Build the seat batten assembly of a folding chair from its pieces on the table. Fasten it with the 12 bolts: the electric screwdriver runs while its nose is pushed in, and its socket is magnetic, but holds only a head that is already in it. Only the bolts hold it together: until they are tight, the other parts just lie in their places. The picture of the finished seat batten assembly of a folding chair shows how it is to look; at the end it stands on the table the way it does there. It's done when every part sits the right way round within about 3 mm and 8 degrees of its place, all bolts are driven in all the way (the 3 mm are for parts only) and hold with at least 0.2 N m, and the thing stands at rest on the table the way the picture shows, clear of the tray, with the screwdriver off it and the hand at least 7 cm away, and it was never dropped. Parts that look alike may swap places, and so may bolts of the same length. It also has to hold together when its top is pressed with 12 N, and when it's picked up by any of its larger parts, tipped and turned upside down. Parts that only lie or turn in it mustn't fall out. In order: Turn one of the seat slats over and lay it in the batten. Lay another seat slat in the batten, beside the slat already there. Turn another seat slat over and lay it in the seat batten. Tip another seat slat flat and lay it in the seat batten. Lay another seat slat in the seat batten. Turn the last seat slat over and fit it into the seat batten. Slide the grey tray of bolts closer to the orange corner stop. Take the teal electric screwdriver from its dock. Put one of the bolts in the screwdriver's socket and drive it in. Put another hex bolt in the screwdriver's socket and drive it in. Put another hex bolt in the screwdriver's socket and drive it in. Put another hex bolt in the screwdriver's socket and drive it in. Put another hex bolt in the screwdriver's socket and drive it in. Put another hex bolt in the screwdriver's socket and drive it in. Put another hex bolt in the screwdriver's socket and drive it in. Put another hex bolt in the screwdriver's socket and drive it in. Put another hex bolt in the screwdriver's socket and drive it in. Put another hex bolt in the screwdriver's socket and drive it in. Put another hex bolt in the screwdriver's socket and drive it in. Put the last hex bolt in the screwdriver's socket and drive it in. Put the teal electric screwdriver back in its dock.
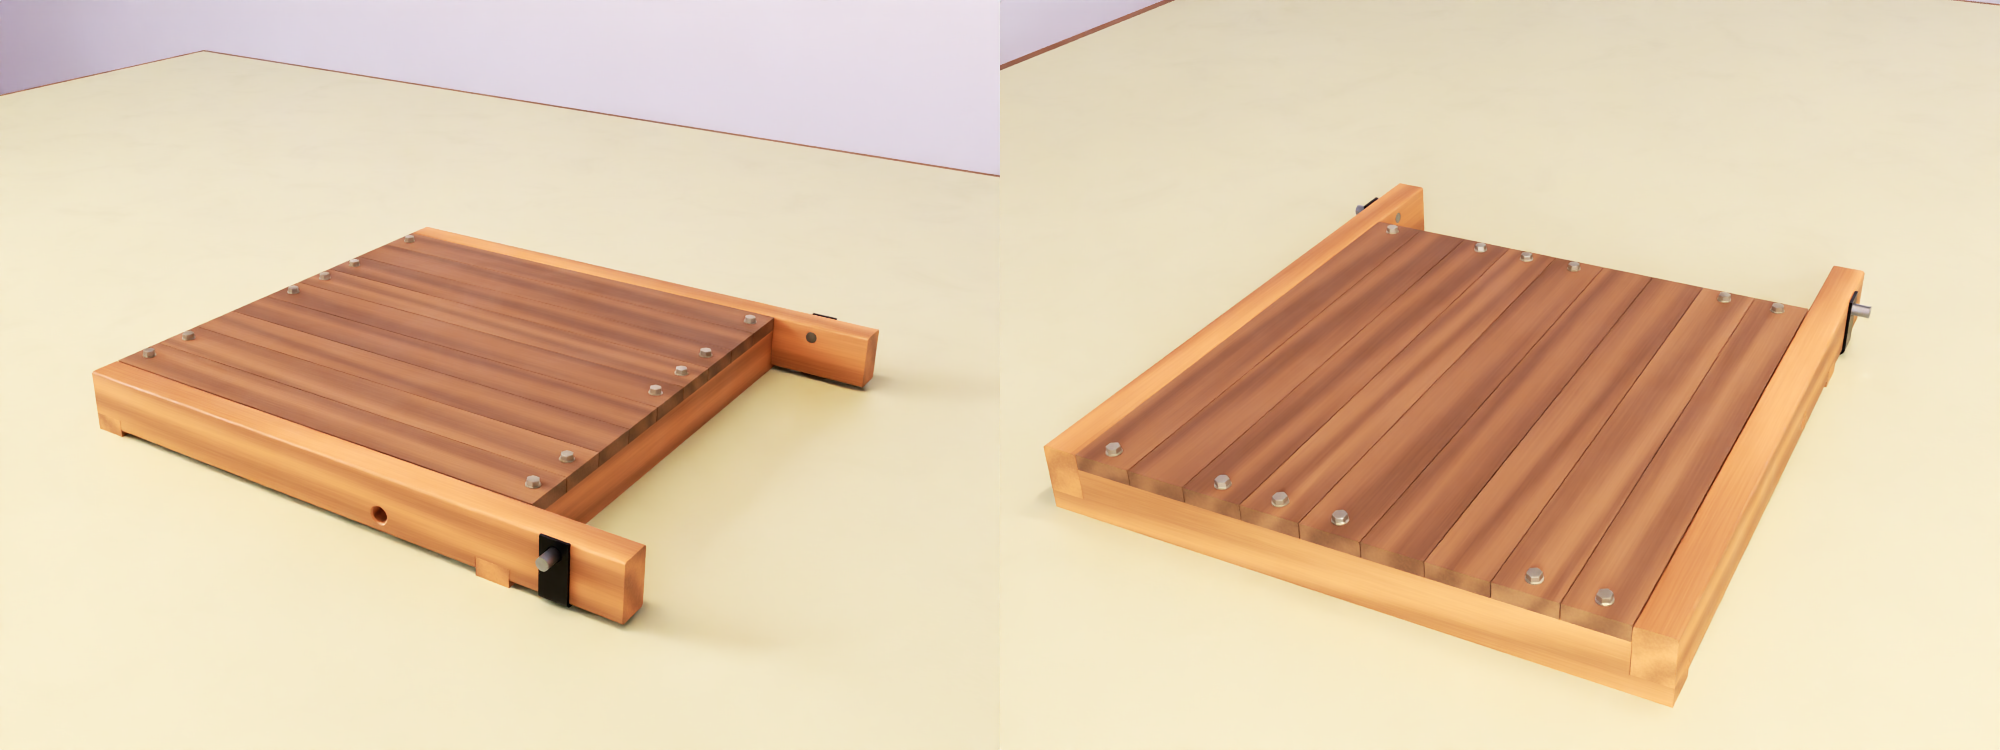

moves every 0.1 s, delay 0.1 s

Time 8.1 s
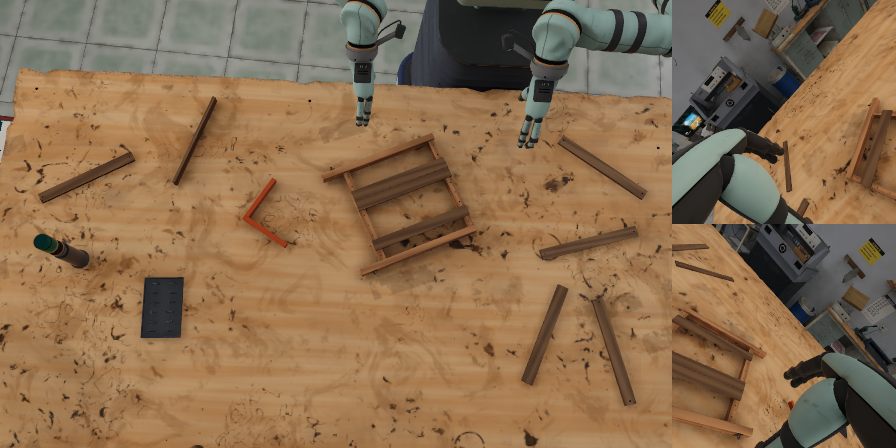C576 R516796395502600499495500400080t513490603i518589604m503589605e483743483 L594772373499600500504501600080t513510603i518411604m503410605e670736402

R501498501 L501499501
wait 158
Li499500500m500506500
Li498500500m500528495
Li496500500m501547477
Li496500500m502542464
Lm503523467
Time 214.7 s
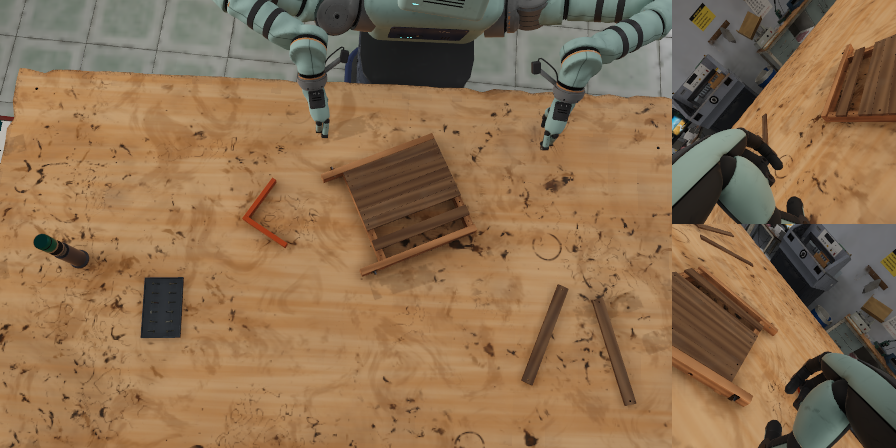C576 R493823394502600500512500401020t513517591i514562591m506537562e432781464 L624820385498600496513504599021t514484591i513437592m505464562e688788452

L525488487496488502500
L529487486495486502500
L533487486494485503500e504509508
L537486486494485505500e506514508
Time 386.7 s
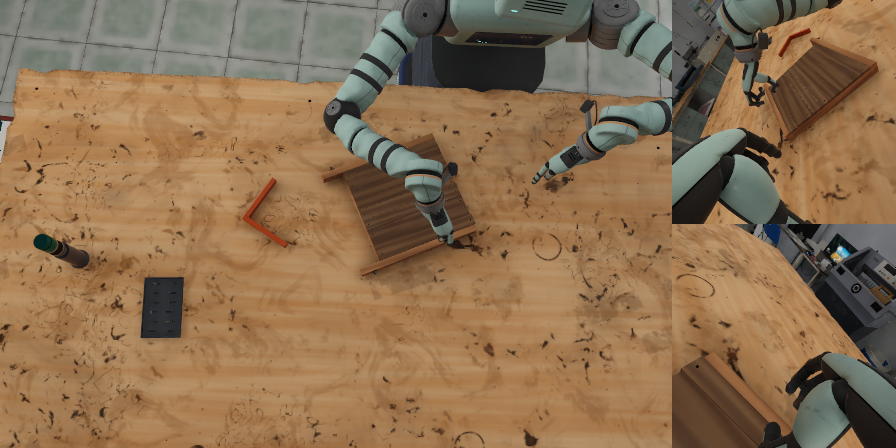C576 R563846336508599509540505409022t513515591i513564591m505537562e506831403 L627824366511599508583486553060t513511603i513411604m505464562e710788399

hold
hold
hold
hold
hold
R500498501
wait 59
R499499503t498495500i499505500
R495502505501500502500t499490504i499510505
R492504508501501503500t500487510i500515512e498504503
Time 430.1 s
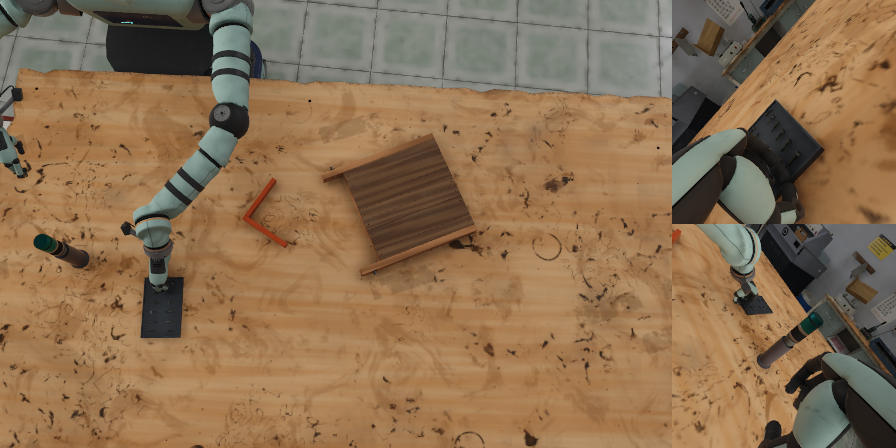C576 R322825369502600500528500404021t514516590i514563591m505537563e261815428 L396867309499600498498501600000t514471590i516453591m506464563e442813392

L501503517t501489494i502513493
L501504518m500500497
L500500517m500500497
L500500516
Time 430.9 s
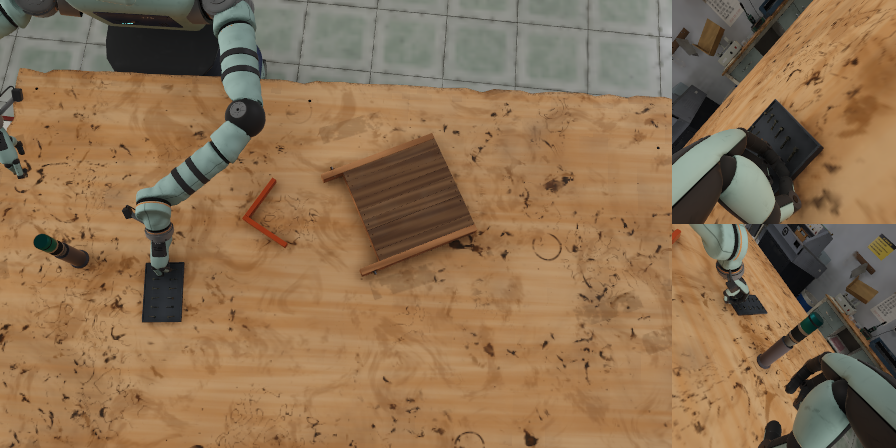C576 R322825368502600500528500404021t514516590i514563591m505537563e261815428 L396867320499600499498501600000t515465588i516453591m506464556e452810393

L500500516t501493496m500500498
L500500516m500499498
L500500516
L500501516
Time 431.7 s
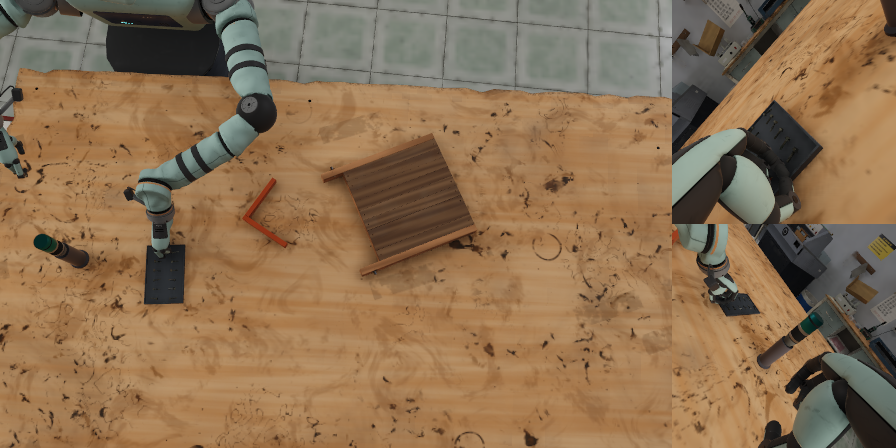C576 R322825368502600500528500404021t514516590i514563591m505537563e261815428 L396867331499600499498501600000t515465588i516453591m506463553e458807395

L500499516
L500499515
L501499514
L500500514t502493496
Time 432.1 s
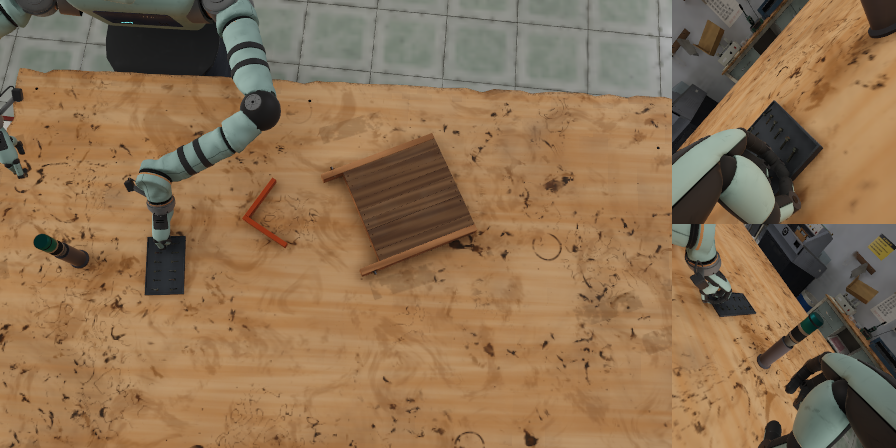C576 R322825368502600500528500404021t514516590i514563591m505537563e261815428 L396867337499600499498501600000t515465589i516453591m506463553e461806396

L500500511
L500500508
hold
hold
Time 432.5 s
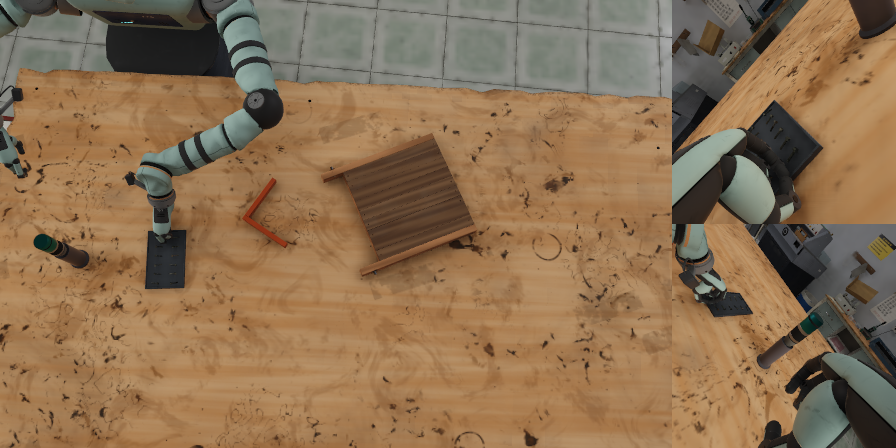C576 R322825368502600500528500404021t514516590i514563591m505537563e261815428 L396867340499600499498501600000t515465589i516453591m506463553e461806396

hold
hold
hold
hold
hold
hold
hold
hold
hold
hold
hold
hold
hold
hold
hold
hold
hold
hold
hold
Lt501494496
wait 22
L500500505
L500500507
L500500511
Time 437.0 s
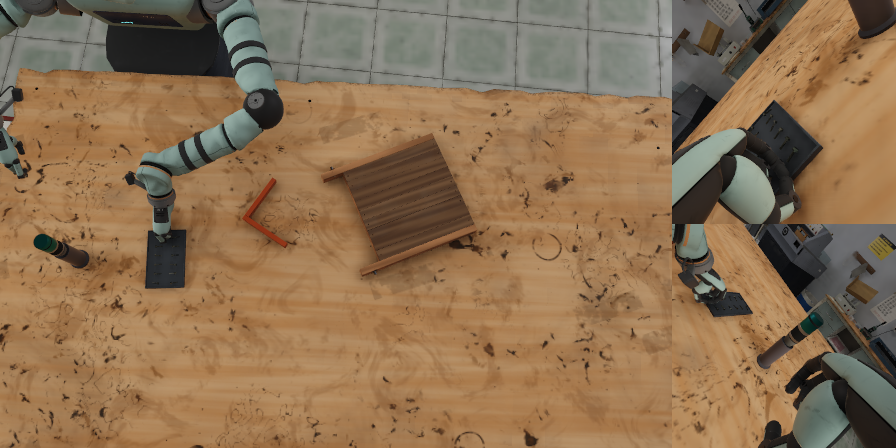C576 R322825368502600500528500404021t514516590i514563591m505537563e261815428 L396867340499600499498501600000t516465588i516453591m506463553e462805396

L500499514
L500500516
L500500518t501495497e501499500
L500500518
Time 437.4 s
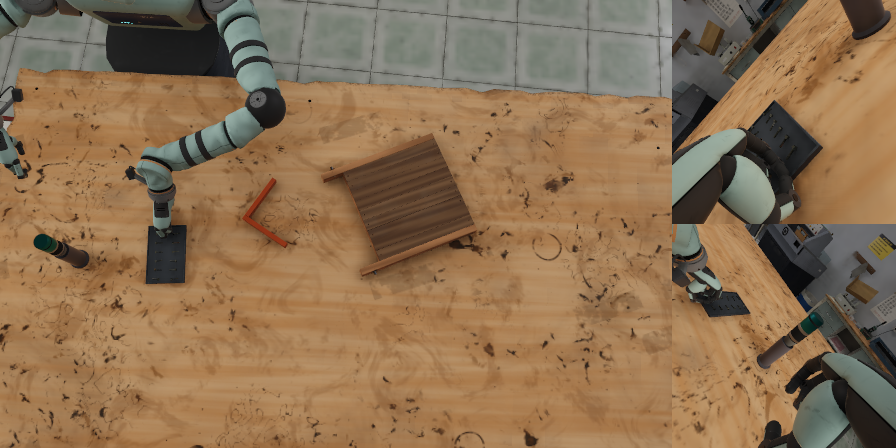C576 R322825368502600500528500404021t514516590i514563591m505537563e261815428 L396867344499600499498501600000t516463587i516453592m506463553e463804397

L500503517t500496498i502513493
L500503517
L500498498500500500500
hold
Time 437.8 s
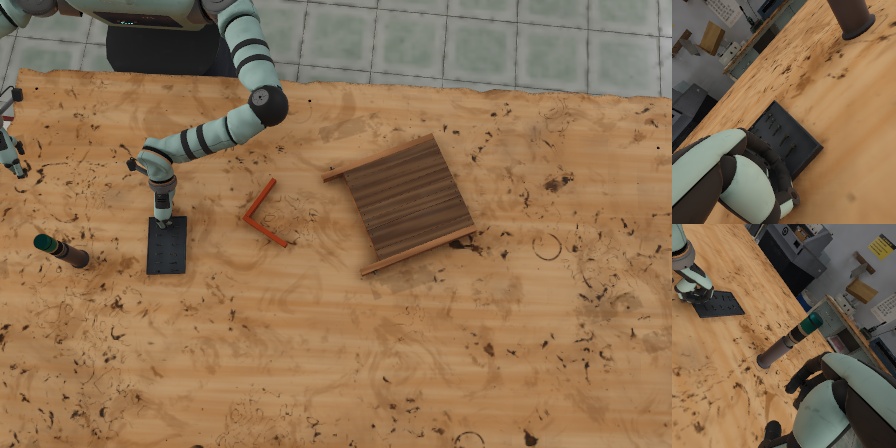C576 R322825369502600500528500404021t514516590i514563591m505537563e261815428 L396867349499600499498501600000t516463587i517455591m506463553e464804397

Lt501493497i501508496
L501499501t501492496i501509495
hold
Lt501491496
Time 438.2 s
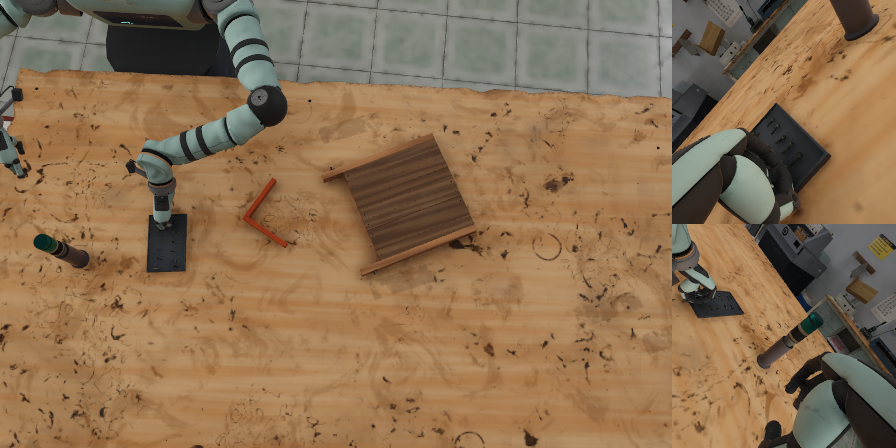C576 R322825369502600500528500404021t514516590i514563591m505537563e261815428 L395867347499600498498501600000t515464588i517459590m506463553e464804397

L501501505i502509494
L501503509501500500500
L501503513
L501503516t502492496
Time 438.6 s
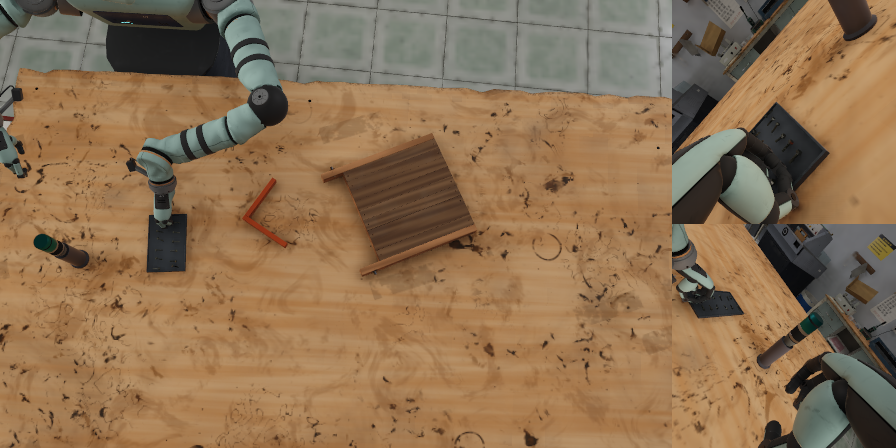C576 R322825368502600500528500404021t514516590i514563591m505537563e261815428 L396867348499600499498501600000t514461588i516458590m506463553e464804397

L500503519
L501503519
L500503518
L500502517
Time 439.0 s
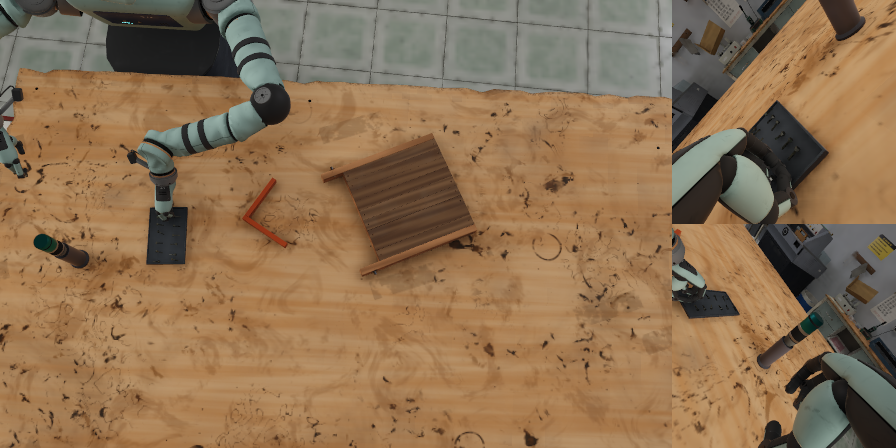C576 R322825369502600500528500404021t514516590i514563591m505537563e261815428 L396867355499600499498501600000t514461588i516457590m506463553e466803398

L500502517
L500503517
L499503517
L499503517
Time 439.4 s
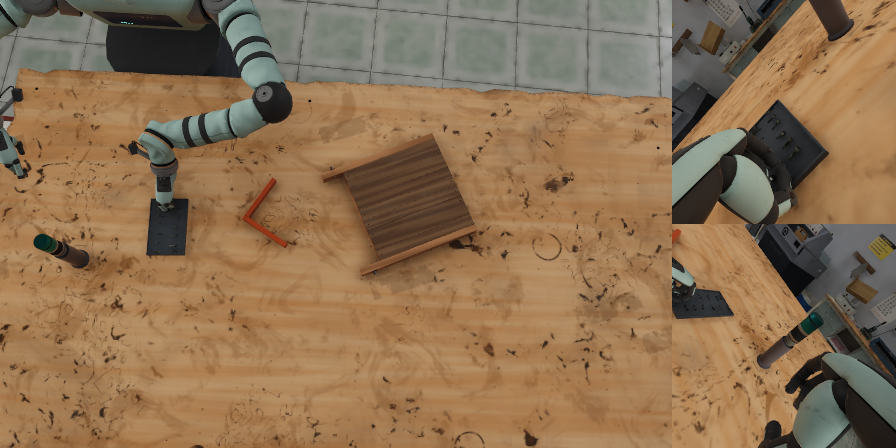C576 R322825368502600500528500404021t514516590i514563591m505537563e261815428 L396867360499600499498501600000t514461588i516457590m506463553e467802398

L499503516
L500503515
L500503514
L500503511
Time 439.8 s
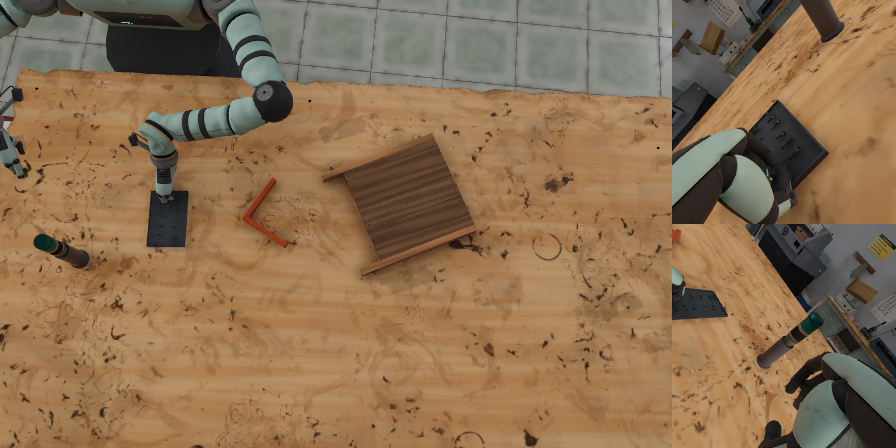C576 R322825368502600500528500404021t514516590i514563591m505537563e261815428 L395867365499600499498501600000t514461588i516457590m506463553e467802399

L501503506
L501503502
L501503500t502497497i502508496m500500501
Lt501504500i500499499m500502503
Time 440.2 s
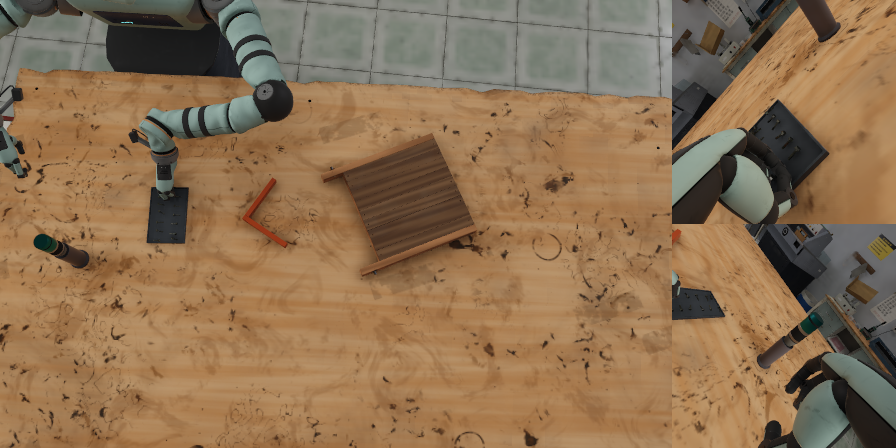C576 R322825369502600500528499404021t514516590i514563591m505537563e261815428 L395867366499600499498501600000t514461588i516458590m506463553e467802399

Lt501510502i499491501m500501506
Lt500511503i498490502m500500508
hold
hold
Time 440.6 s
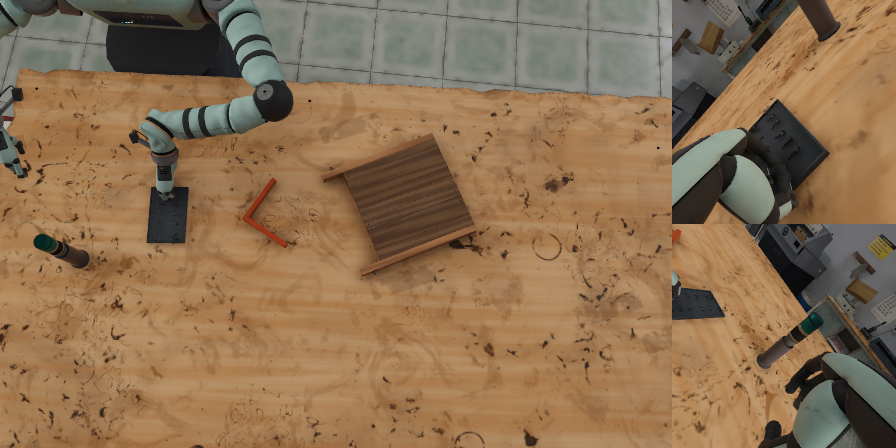C576 R322825369502600500528500404021t514516590i514563591m505537563e261815428 L395867366499600499498501600000t515462587i517458588m506464560e467802399

Lm499500502
hold
hold
hold
hold
